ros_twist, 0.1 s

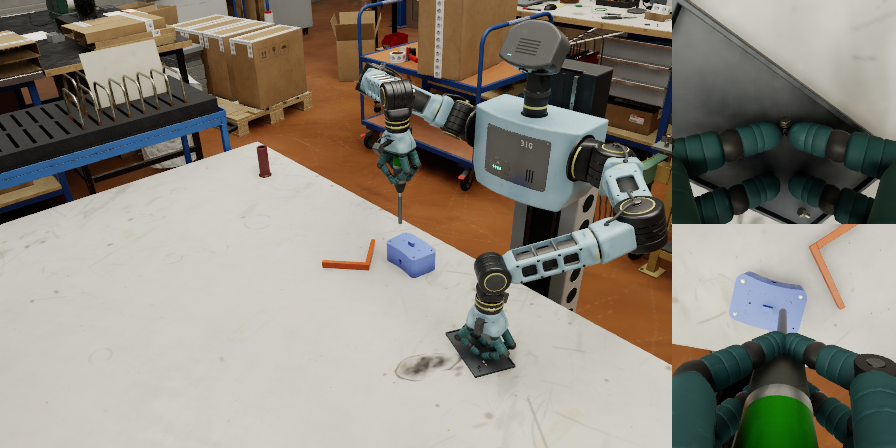R 414 -138 262, -3 0 -100, 18 -98 -1, 0, tips 20 -5 125, 19 5 126, -19 11 128, -19 -15 130. L 528 249 -5, 3 1 -100, -22 98 0, 4, tips 19 10 109, 19 -10 108, -19 -10 109, -19 11 109. Base. Camera 1353 833 929, -52 -69 -51, -78 63 -6

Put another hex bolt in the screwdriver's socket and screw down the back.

right_twist: {linear: {x: 0.000, y: 0.000, z: 0.000}, angular: {x: 0.00, y: 0.00, z: 0.00}}
right_gripper: {position: 0.000}
right_thumb: {thumb_x: 0.000, thumb_y: 0.000, thumb_z: 0.000}
right_index: {index_x: 0.000, index_y: 0.000, index_z: 0.000}
right_middle: {middle_x: 0.000, middle_y: 0.000, middle_z: 0.000}
right_ring: {ring_x: 0.000, ring_y: 0.000, ring_z: 0.000}
left_twist: {linear: {x: 0.000, y: 0.000, z: 0.000}, angular: {x: 0.00, y: 0.00, z: 0.00}}
left_gripper: {position: 0.000}
left_thumb: {thumb_x: 0.000, thumb_y: -0.010, thumb_z: 0.000}
left_index: {index_x: 0.000, index_y: 0.020, index_z: 0.000}
left_middle: {middle_x: 0.000, middle_y: 0.010, middle_z: 0.010}
left_ring: {ring_x: 0.000, ring_y: -0.010, ring_z: 0.010}
cmd_vel: {linear: {x: 0.000, y: 0.000}, angular: {z: 0.00}}
